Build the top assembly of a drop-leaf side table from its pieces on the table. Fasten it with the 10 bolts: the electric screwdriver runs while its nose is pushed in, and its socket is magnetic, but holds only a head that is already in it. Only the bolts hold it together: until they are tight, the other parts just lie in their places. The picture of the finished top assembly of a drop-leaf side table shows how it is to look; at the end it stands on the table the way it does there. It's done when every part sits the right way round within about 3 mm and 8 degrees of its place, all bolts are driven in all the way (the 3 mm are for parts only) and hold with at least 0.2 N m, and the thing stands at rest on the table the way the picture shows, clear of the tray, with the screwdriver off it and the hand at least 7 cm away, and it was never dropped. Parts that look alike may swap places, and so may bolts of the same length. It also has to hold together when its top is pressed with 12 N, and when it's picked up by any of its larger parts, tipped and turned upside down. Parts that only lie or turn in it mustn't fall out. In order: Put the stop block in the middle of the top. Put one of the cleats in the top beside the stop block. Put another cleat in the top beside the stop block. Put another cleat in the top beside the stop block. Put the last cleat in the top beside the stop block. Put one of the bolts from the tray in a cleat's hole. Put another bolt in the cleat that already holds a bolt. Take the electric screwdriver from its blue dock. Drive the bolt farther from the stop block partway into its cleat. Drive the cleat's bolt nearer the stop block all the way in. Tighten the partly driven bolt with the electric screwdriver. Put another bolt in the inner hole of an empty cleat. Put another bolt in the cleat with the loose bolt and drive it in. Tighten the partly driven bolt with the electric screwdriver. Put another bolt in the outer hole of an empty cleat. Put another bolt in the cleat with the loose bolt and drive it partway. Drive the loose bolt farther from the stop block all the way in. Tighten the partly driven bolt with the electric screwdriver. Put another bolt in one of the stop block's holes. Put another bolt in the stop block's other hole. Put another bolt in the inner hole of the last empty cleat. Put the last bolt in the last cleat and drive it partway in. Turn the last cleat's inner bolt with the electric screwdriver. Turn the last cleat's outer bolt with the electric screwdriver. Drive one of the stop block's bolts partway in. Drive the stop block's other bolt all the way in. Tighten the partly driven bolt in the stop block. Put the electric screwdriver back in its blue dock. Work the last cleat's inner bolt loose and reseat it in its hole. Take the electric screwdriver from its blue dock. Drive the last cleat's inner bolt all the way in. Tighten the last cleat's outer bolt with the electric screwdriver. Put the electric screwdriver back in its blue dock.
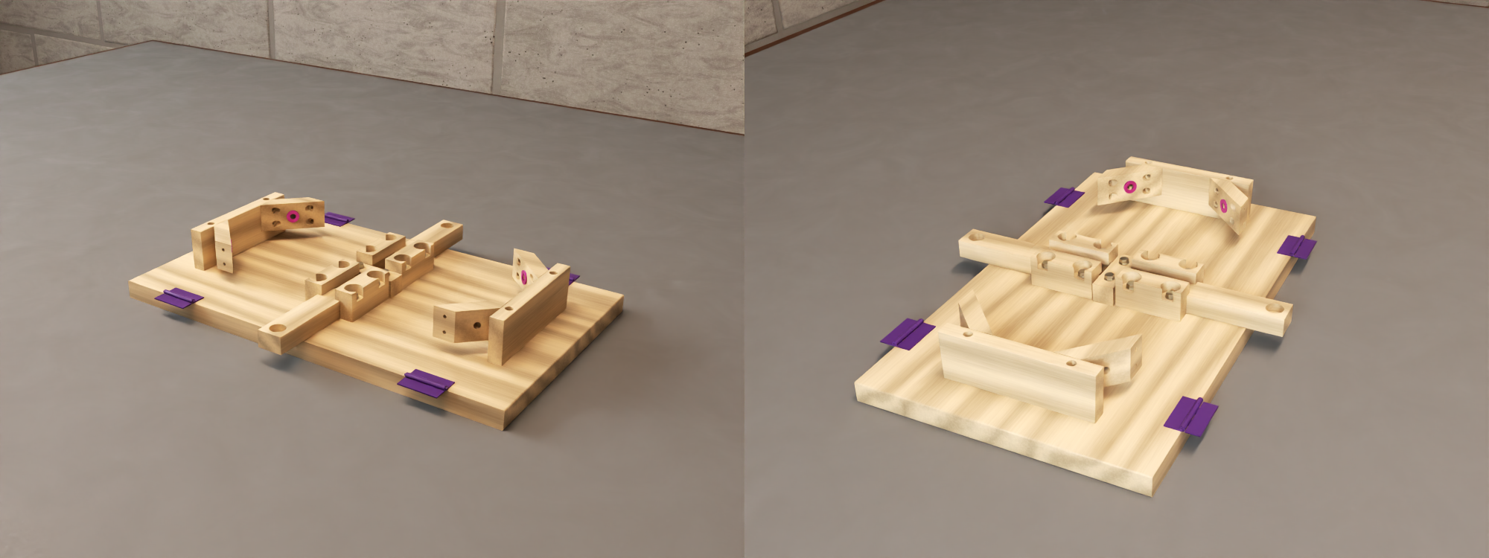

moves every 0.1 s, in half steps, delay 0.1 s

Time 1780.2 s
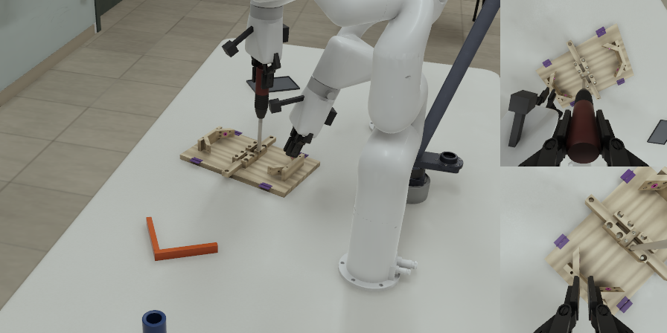C531 R534704613464593492479500598011e624588661 L514667632500600501451499587034e560585537

hold
hold
hold
hold
hold
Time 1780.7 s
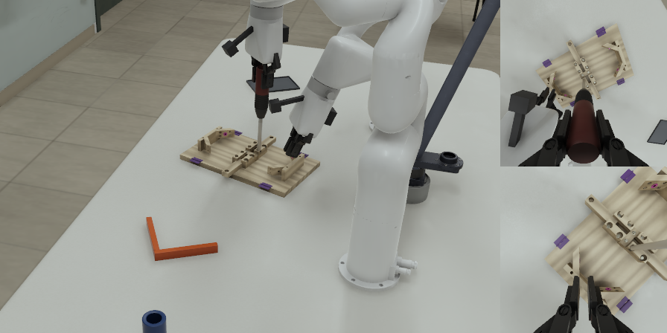C531 R534704613464593492479500598011e624588661 L514667632500600501451499587034e560585537

hold
hold
hold
hold
hold
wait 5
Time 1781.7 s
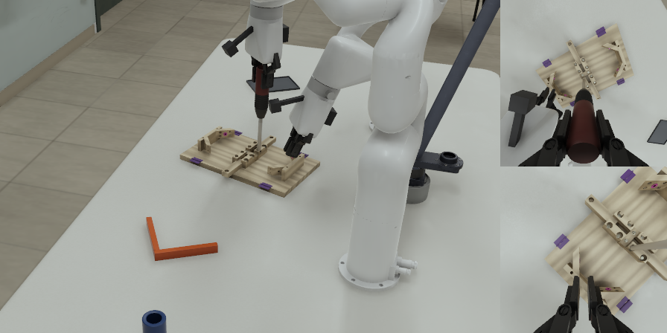C531 R534704613464593492479500598011e624588661 L514667632500600501451499587034e560585537

hold
hold
hold
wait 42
L500498500
L501500497
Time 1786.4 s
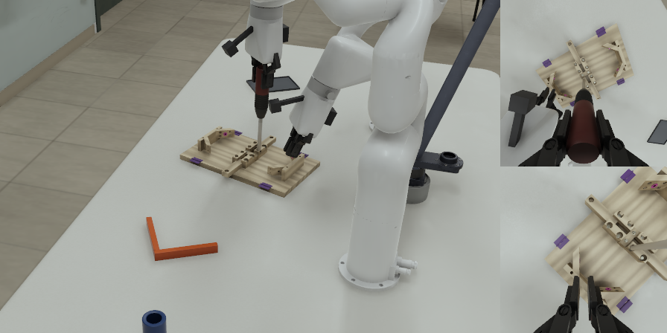C531 R534704613464593492479500598011e624588661 L514667632500600501451499587034e560585537

L501506497
L503510497
L503514497
hold
hold
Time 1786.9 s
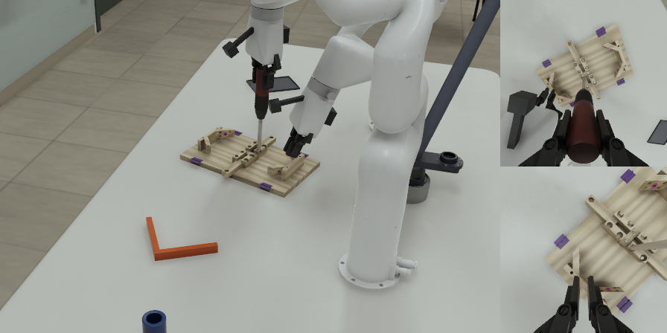C531 R534704613464593492479500598011e624588661 L514667632499600502451498587034e560584537

L503514497
hold
L503514497
hold
L503514497
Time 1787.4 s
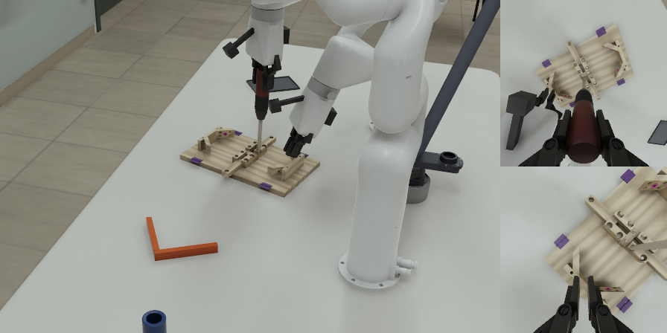C531 R534704613464593492479500598011e624588661 L515668632499600502451498587034e560584537

hold
hold
hold
hold
L503514495
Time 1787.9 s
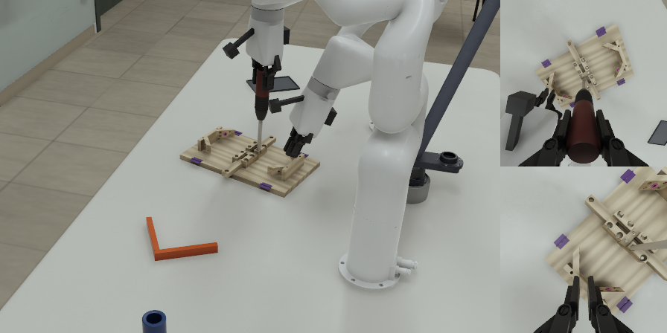C531 R534704613464593492479500598011e624588661 L515668632499600502451498587034e560584537

hold
hold
hold
hold
L501514497
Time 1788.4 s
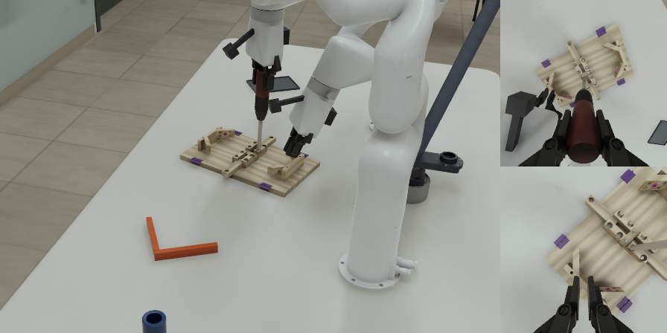C531 R534704613464593492479500598011e624588661 L515668632499600502451498587034e561584537

hold
hold
hold
hold
L503510495
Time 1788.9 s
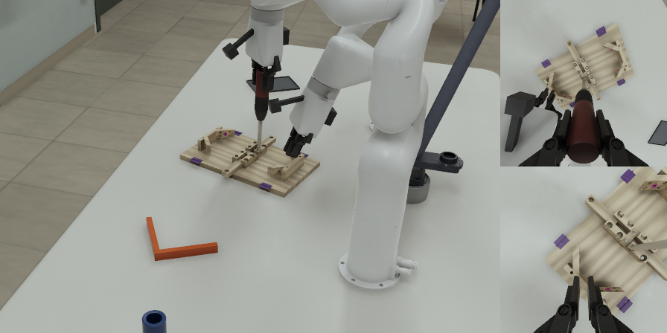C531 R534704613464593492479500598011e624588661 L514668632499600502451498587034e560585537

L501506497
L501502497
L499500498
L500498500
hold
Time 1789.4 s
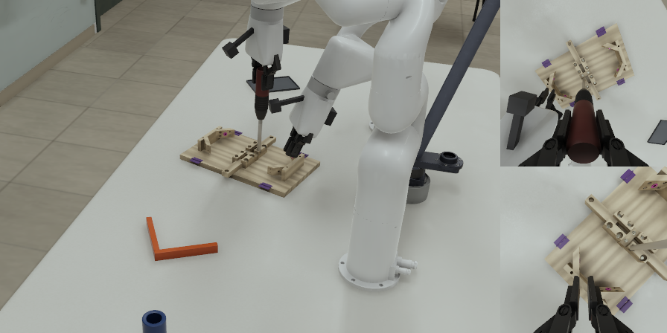C531 R534704613464593492479500598011e624588661 L514668632499600502451498587034e560585537

L500498500
L500498500
hold
hold
hold
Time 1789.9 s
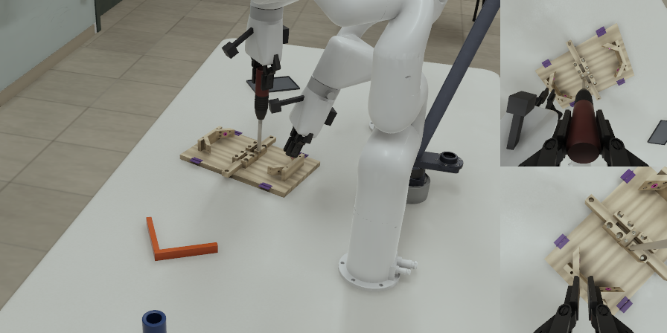C531 R534704613464593492479500598011e624588661 L514668632500600502451498587034e560585537

hold
hold
hold
hold
hold
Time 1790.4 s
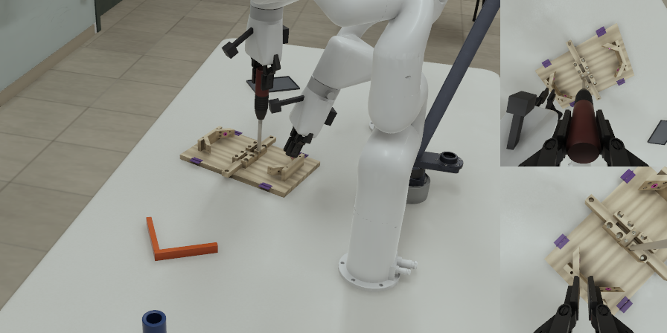C531 R534704613464593492479500598011e624588661 L514668632500600502451498587034e560585537

hold
hold
hold
hold
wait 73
R498502501
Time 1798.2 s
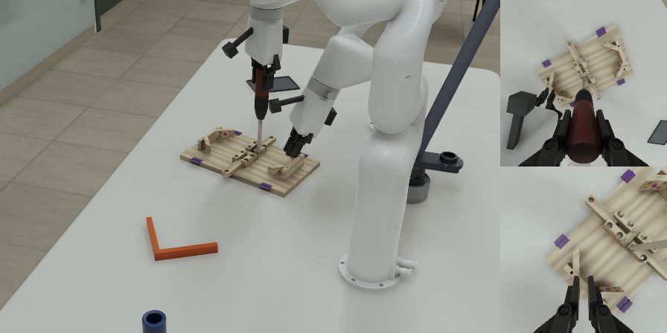C531 R534704613464593492479500598011e624588661 L514668632500600502451498587034e560585537

hold
R498508501
R500512500
R499516503
R499514503
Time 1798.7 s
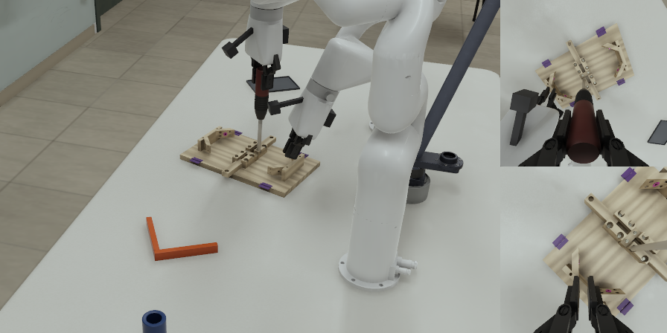C531 R533706613464593492479500598011e622588660 L514668632500600502451498587034e560585537

R499512503
R500508500
R500506500
R501506502501500502500
R501506502
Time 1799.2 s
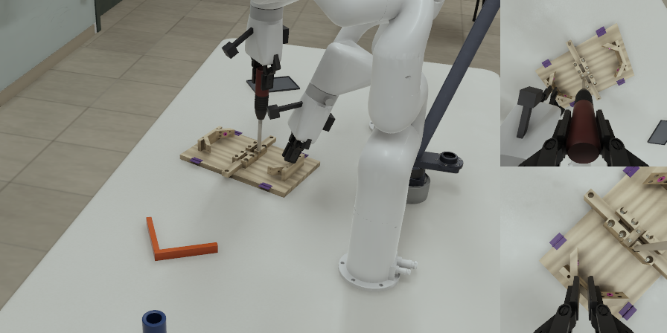C531 R533708614463593492479500598011e620588659 L514668632500600502451498587034e560585537

R501506502
R501508504
hold
R501510504500500500500
hold
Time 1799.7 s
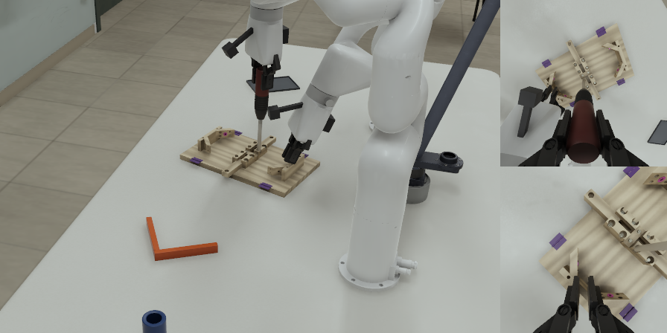C531 R533708614463593492479500598011e619588659 L514668632500600502451498587034e560585537

hold
hold
hold
hold
hold
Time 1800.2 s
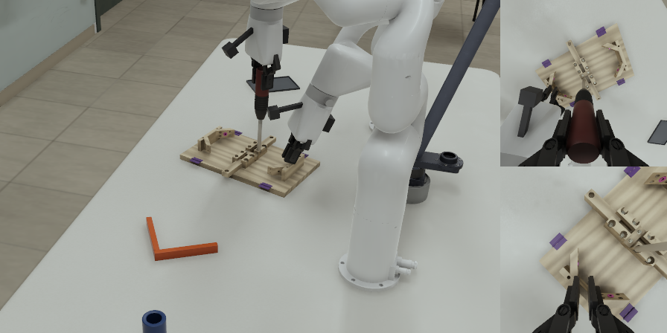C531 R533708613463593492479500598012e619588659 L514668632500600502451498587034e560585537

hold
hold
hold
hold
hold
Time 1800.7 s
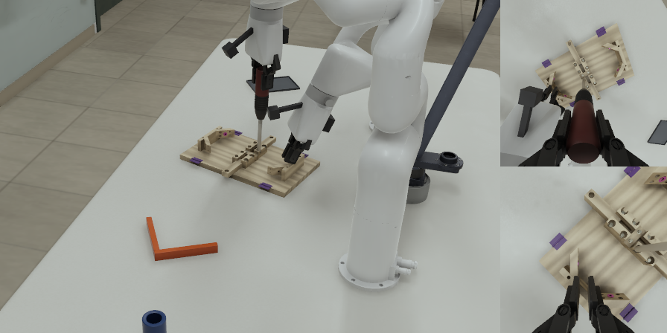C531 R533708613463593492479500598012e619588659 L514668632500600502451498587034e560585537

hold
hold
hold
hold
hold
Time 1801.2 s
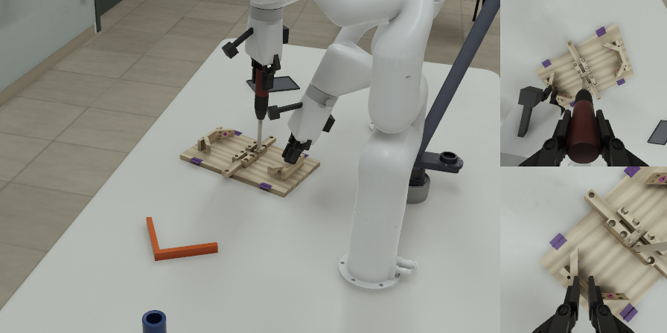C531 R533708613463593492479500598012e619588659 L514668632500600502451498587034e560585537

hold
hold
hold
hold
hold
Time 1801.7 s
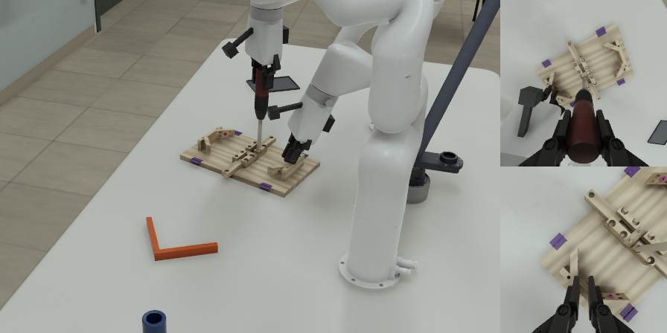C531 R533708613463593492478500598012e619588659 L514668632500600502451498587034e560585537

hold
hold
hold
hold
hold
hold
